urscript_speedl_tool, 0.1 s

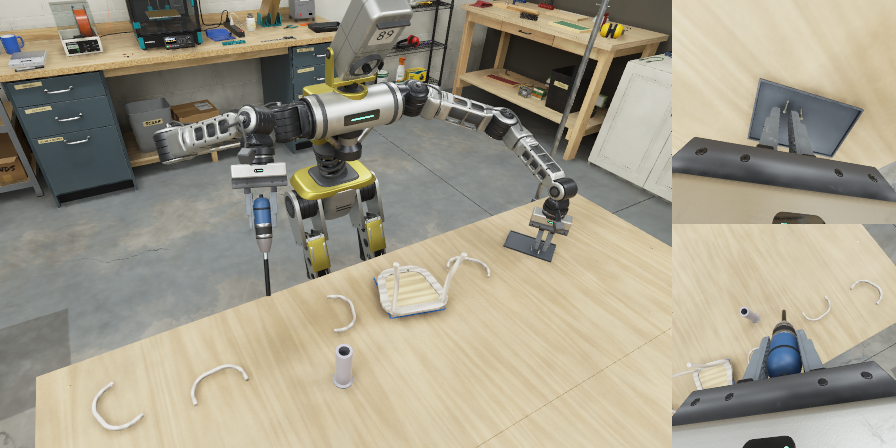R -143 548 732, 7 84 -53, -99 0 -15, 35. L 669 884 1075, -2 100 -3, -89 0 46, 13. Base. Camera 907, 1 60 80, 100 -2 0

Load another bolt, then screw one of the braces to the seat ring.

speedl(in_tool([0.000, 0.000, 0.000, 0.00, 0.00, 0.00]), a=5) # right
rq_move(197) # right
speedl(in_tool([0.057, 0.003, -0.027, 0.00, 0.00, 0.00]), a=5) # left
rq_move(224) # left
set_base([0.000, 0.000, 0.00])
